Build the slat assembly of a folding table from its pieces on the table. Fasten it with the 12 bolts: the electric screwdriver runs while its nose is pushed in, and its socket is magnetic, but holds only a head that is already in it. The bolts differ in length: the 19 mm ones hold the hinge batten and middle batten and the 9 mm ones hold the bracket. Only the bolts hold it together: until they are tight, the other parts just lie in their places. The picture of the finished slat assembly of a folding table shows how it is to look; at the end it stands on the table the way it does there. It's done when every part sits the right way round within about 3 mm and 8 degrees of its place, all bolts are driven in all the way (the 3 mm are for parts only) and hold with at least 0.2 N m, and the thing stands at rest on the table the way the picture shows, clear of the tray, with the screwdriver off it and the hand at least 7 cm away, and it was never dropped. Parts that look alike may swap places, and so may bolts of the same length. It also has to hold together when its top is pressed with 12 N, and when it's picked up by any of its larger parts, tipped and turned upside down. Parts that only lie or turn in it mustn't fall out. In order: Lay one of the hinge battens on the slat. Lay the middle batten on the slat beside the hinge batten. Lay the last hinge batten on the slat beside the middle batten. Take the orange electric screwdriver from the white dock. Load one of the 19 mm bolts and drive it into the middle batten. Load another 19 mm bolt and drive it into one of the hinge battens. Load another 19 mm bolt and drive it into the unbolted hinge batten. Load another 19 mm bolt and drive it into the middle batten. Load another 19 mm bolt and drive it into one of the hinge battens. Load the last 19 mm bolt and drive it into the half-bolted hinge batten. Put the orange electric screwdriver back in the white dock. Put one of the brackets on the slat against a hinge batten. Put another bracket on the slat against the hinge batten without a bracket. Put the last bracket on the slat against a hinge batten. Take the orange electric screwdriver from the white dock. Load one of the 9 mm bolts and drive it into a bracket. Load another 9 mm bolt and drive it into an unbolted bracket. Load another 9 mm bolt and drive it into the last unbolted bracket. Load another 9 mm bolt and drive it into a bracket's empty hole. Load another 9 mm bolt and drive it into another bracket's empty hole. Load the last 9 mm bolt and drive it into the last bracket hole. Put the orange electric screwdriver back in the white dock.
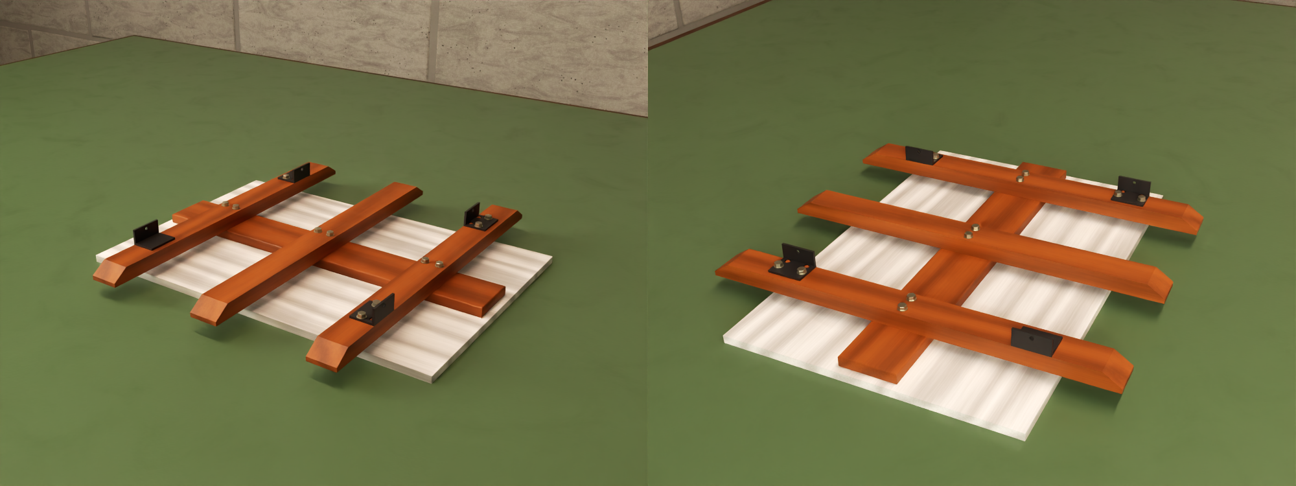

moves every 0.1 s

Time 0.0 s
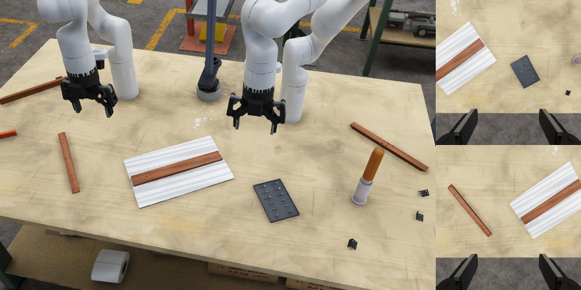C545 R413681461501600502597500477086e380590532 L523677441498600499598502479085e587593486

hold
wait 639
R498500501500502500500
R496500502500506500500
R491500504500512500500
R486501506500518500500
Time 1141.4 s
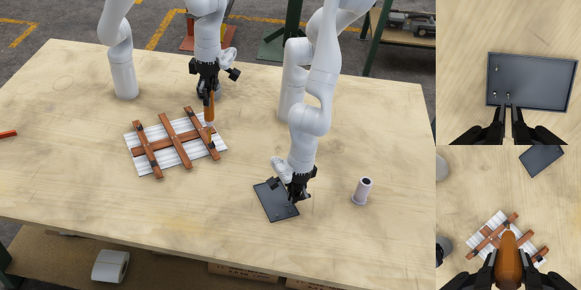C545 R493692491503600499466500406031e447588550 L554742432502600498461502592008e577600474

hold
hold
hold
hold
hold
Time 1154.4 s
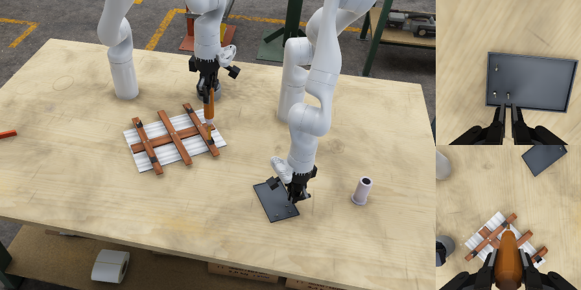C545 R493692494503600499466500406031e447587552 L554742432502600498461502592008e577600474

hold
hold
hold
hold
hold
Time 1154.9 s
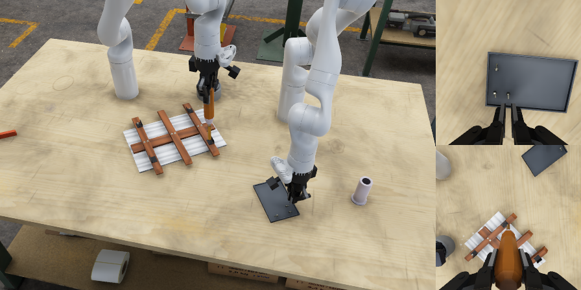C545 R493692494503600499466500406031e447587552 L554742432502600498461502592008e577600474

hold
hold
hold
hold
hold
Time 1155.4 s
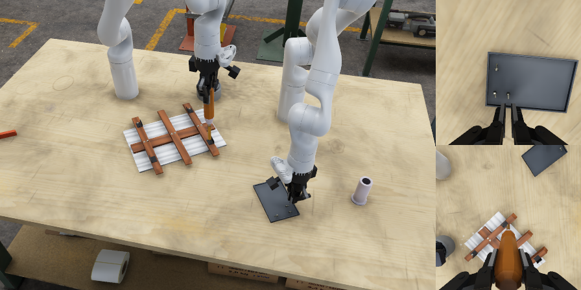C545 R493692494503600499466500406031e447587552 L554742432502600498461502592008e577600474

hold
hold
hold
hold
hold
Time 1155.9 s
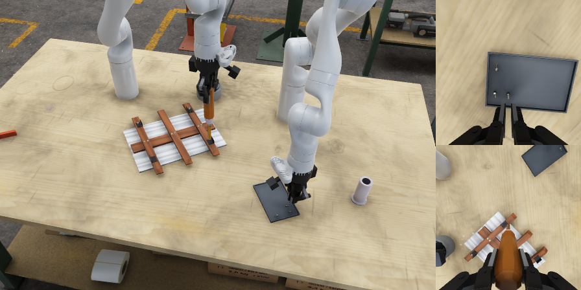C545 R493692494503600499466500406031e447587552 L554742432502600498461502592008e577600474

hold
hold
hold
hold
hold
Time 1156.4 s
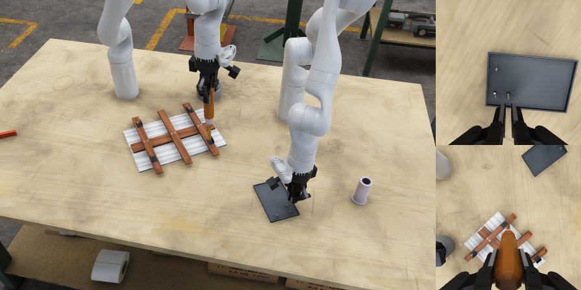C545 R493692494503600499466500406031e447587552 L554742432502600498461502592008e577600474

hold
hold
hold
hold
hold
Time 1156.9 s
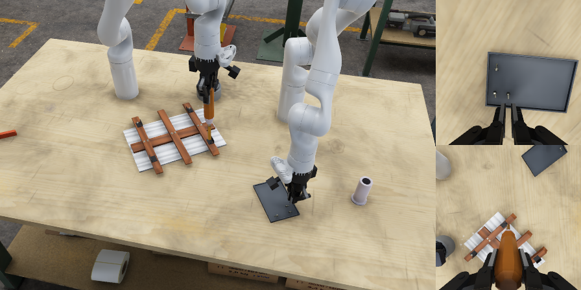C545 R493692494503600499466500406031e447587552 L554742432502600498461503592008e577600474

hold
hold
hold
hold
hold
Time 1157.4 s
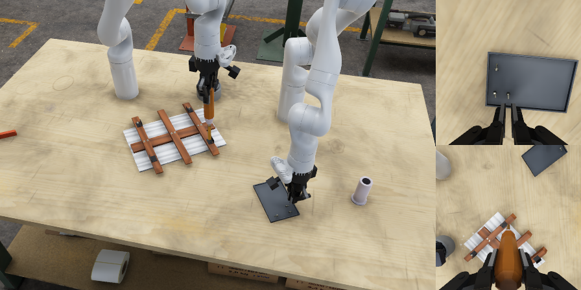C545 R493692494503600499466500406031e447587552 L554742432502600498461502592008e577600474

hold
hold
hold
hold
hold
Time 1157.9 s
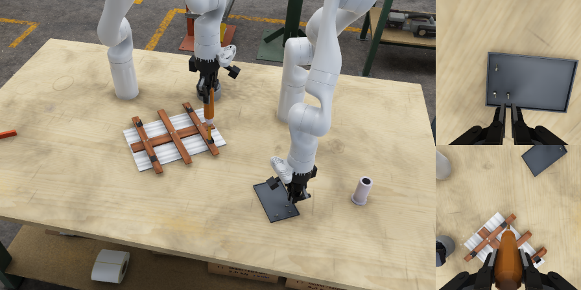C545 R493692494503600499466500406031e447587552 L554742432502600498461502592008e577600474

hold
hold
hold
hold
hold
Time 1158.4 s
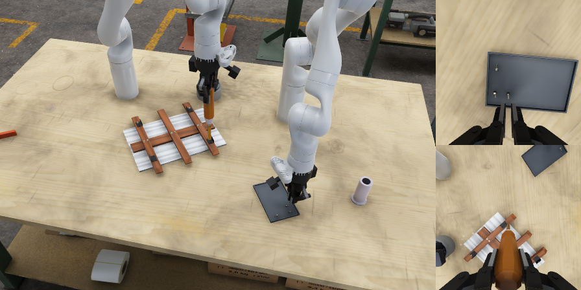C545 R493692494503600499466500406031e447587552 L554742432502600498461502592008e577600474

hold
hold
hold
hold
hold
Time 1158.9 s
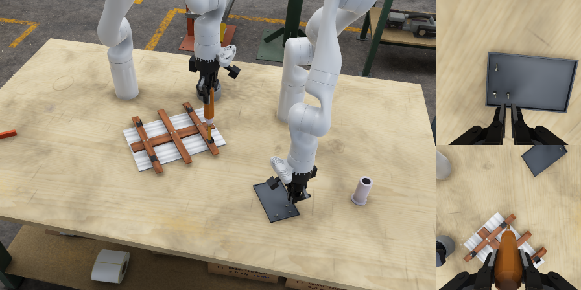C545 R493692494503600499466500406031e447587552 L554742432502600498461502592008e577600474

hold
hold
hold
hold
hold
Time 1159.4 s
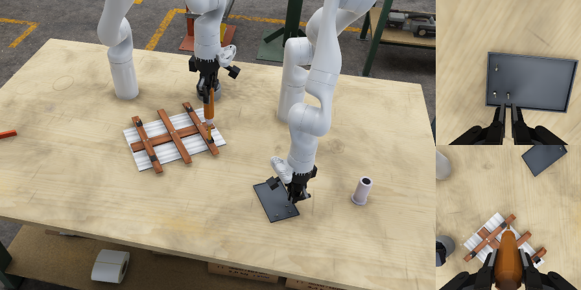C545 R493692494503600499466500406031e447587552 L554742432502600498461502592008e577600474

hold
hold
hold
hold
hold
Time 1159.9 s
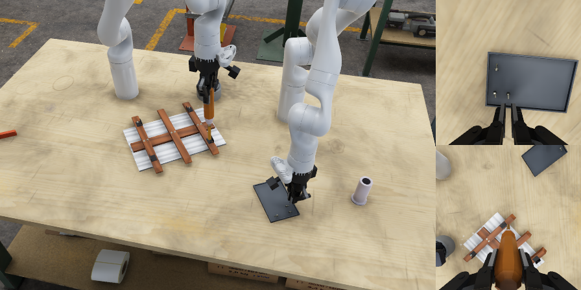C545 R493692494503600499466500406031e447587552 L554742432502600498461502592008e577600474

hold
hold
hold
hold
hold
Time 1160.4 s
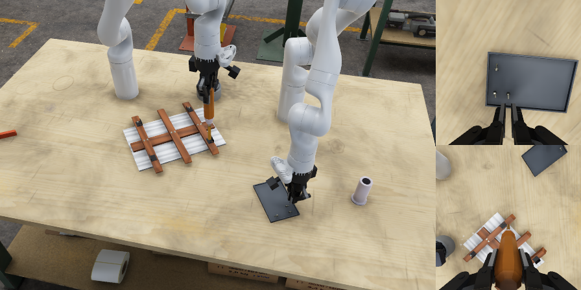C545 R493692494503600499466500406031e447587552 L554742432502600498461502592008e577600474

hold
hold
hold
hold
hold
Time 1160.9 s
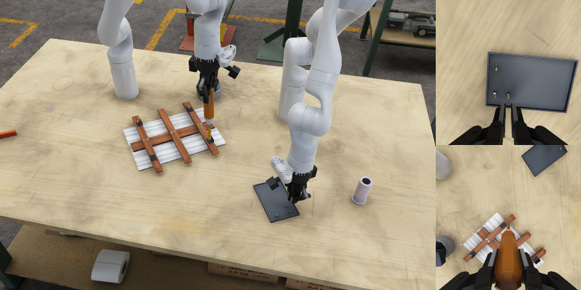C545 R493692494503600499466500406031e447587552 L554742432502600498461502592008e577600474

hold
hold
hold
hold
hold
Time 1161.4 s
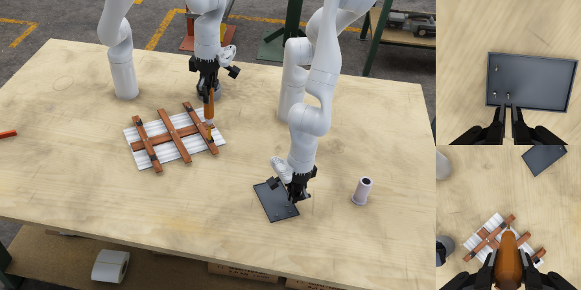C545 R493692494503600499466500406031e447587552 L554742432502600498461502592008e577600474

hold
hold
R500499501 L498497502500501501500
R500499502 L494492504501503502500
R500499505 L486485507502506502500
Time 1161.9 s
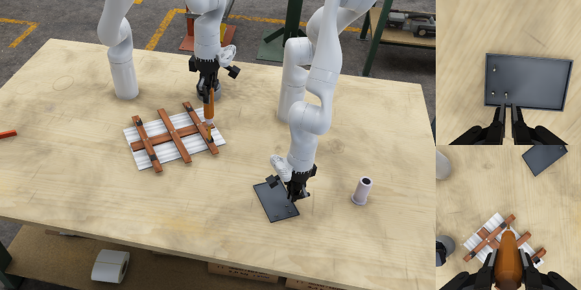C545 R492693494503600499466500406031e447587552 L553741433500600499462502593008e578599475

R499499508 L478478510503509503500
R499499510 L470476515504511505500
R498498511 L465477519505513506500
R499498512 L459481522505514506500
R498499512 L457484522505513507500
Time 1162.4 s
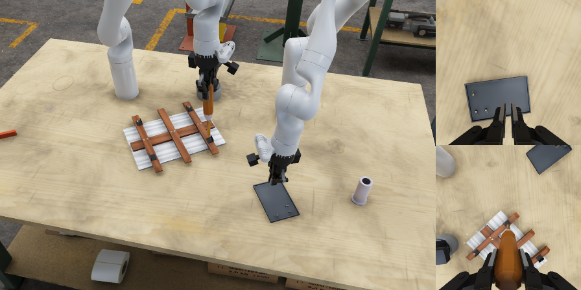C545 R492692498503600499466500406031e444585556 L539730441494600505481494598008e579595480

R499499511 L455489524505513507500
R499498510 L454491525504514507500
R499499508 L452493526504514508500
R499499504 L454495525504513508500
L454497525504513508500
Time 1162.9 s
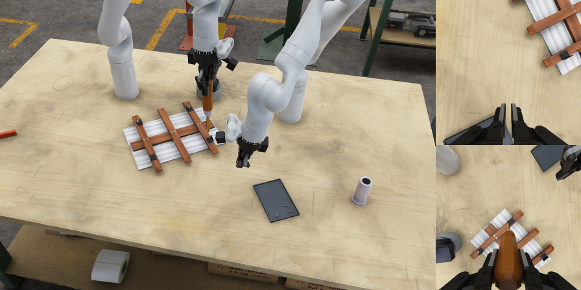C545 R491692503503600499466500406031e442584558 L515724454483597515507486599008e575597477

L453498525503513508500
R500499500 L453500525502513509500
L453500525502512509500
L453503525502512509500
L453504524502512510500
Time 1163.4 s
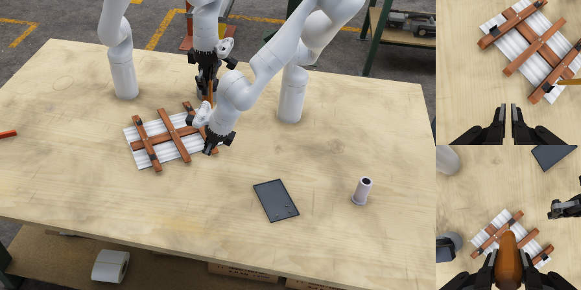C545 R491692504503600499466500406031e442584558 L487724469473593525535485592008e567603469

L454507524502512510500
L455510523501512510500
L457515523501512510500
L460521521500512511500
L466526518500510510500
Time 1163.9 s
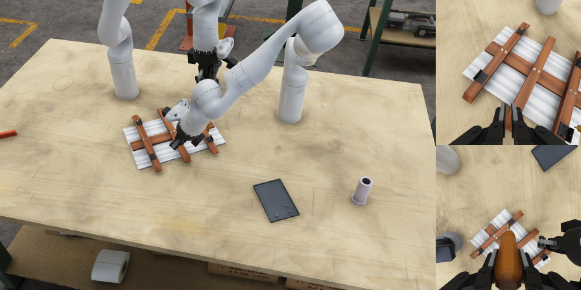C545 R491692504503600499466500406031e442584558 L464731482464586535558491581008e556617457

L474530515500508508500
L484528508500506506500
L492523503500503504500
L498516500
L500511500
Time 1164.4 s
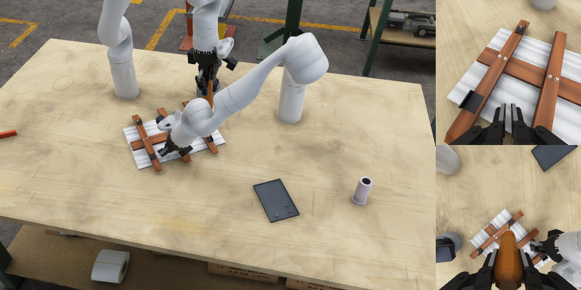C545 R491692504503600499466500406031e442584558 L455743486459583539566497575008e549631449

L501507500500500500500
L501505500
hold
L501503500
hold
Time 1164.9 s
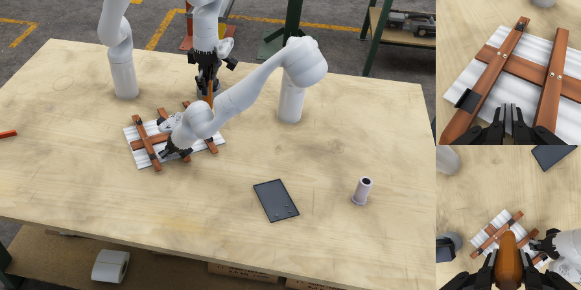C545 R491692504503600499466500406031e442584558 L456745486459582539566497575008e549632448

hold
hold
hold
hold
hold
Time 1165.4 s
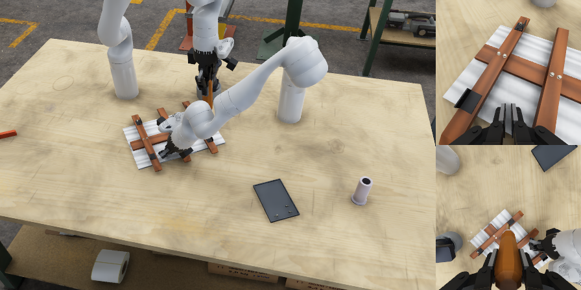C545 R491692504503600499466500406031e442584558 L456745486459582539566497575008e549632448

hold
hold
L501504499
hold
hold
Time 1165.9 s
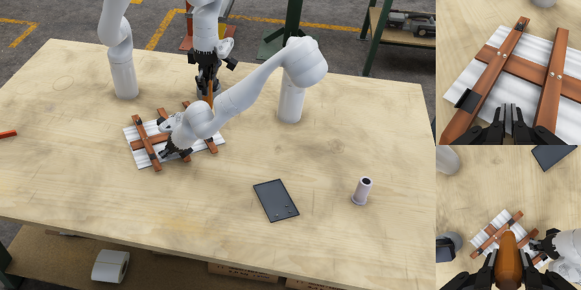C545 R491692504503600499466500406031e442584558 L455745487459582539566497575008e549632448

hold
hold
hold
hold
hold
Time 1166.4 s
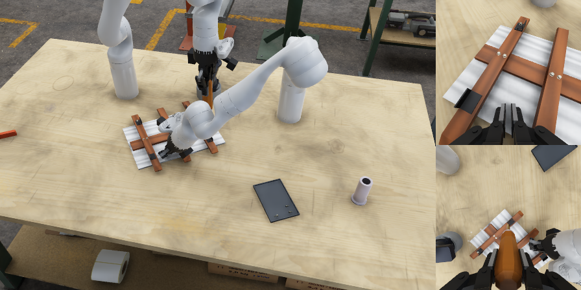C545 R491692504503600499466500406031e442584558 L455745487459582539566497575008e549633448

hold
hold
hold
hold
hold
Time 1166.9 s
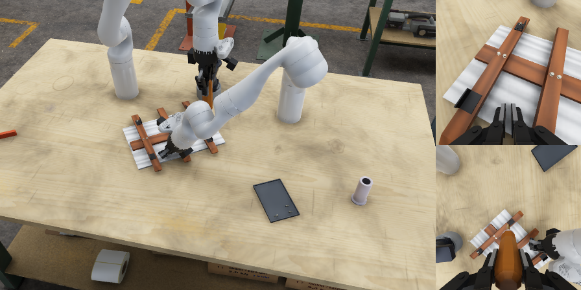C545 R491692504503600499466500406031e442584558 L455745486459582539566497575008e549633448

hold
hold
hold
hold
hold
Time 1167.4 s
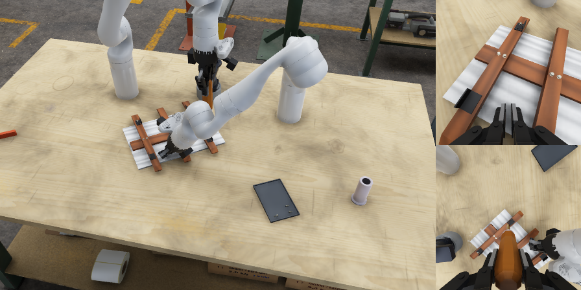C545 R491692504503600499466500406031e442584558 L455745487459582539566497575008e549633448

hold
hold
hold
hold
hold
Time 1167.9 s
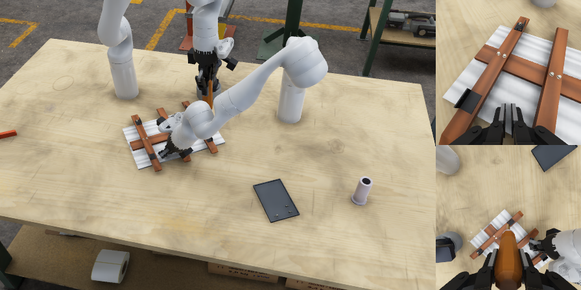C545 R491692504503600499466500406031e442584558 L455745487459582539566497575008e549633448

hold
hold
hold
hold
hold
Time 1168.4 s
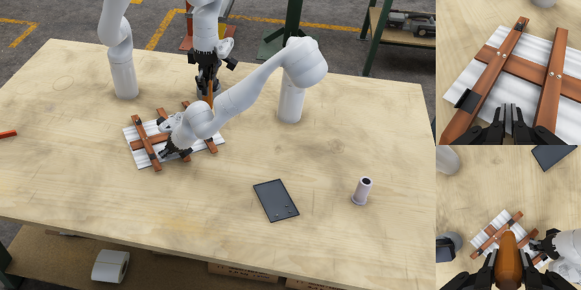C545 R491692504503600499466500406031e442584558 L455745487459582539566497575008e549633448

hold
hold
hold
hold
hold
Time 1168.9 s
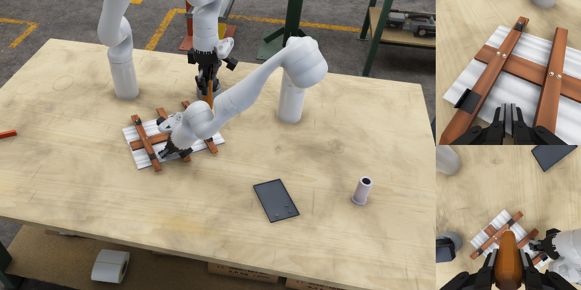C545 R491692504503600499466500406031e442584558 L455745487459582539566497575008e549633448

hold
hold
hold
hold
hold
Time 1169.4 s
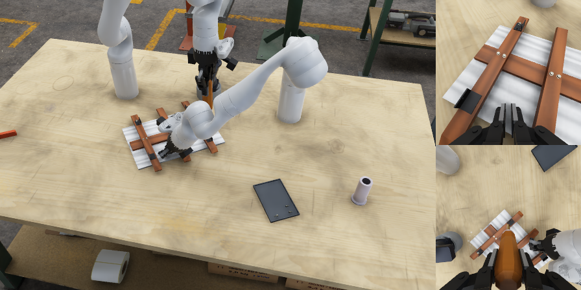C545 R491692504503600499466500406031e442584558 L455745487459582539566497575008e549633448

hold
hold
hold
hold
hold
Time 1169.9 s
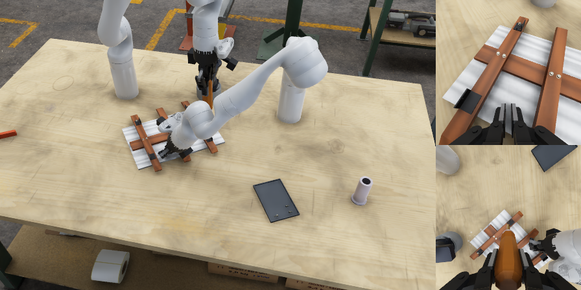C545 R491692504503600499466500406031e442584558 L455745487459582539566497575008e549633448

hold
hold
hold
hold
hold
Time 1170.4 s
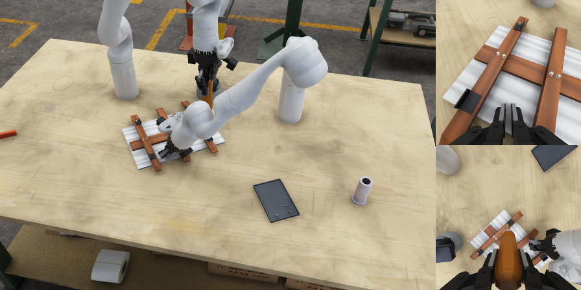C545 R491692504503600499466500406031e442584558 L455745487459582539566497575008e549633448

hold
hold
hold
hold
hold
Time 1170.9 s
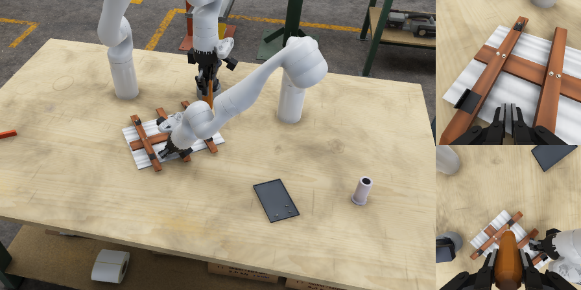C545 R491692504503600499466500406031e442584558 L455745487459582539566497575008e549633448

hold
hold
hold
hold
hold
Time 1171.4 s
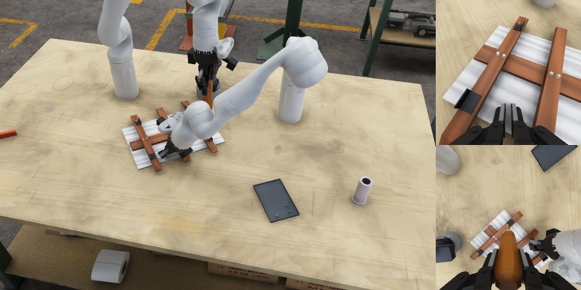C545 R491692504503600499466500406031e442584558 L455745487459582539566497575008e549633448

hold
hold
hold
hold
hold
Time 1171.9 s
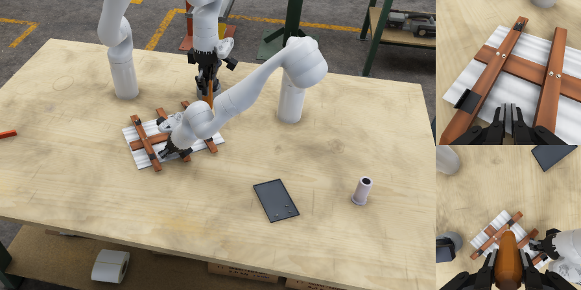C545 R491692504503600499466500406031e442584558 L455745487459582539566497575008e549633448

hold
hold
hold
hold
hold
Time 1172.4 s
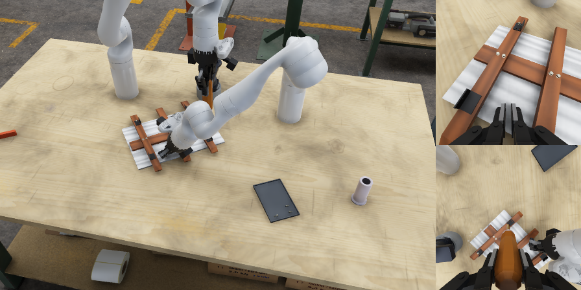C545 R491692504503600499466500406031e442584558 L455745487459582539566497575008e549633448

hold
hold
hold
hold
hold
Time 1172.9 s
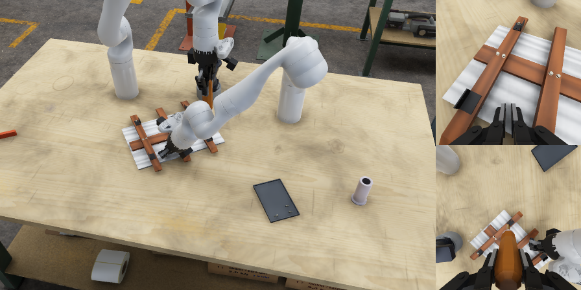C545 R491692504503600499466500406031e442584558 L455745487459582539566497575008e549633448

hold
hold
hold
hold
hold
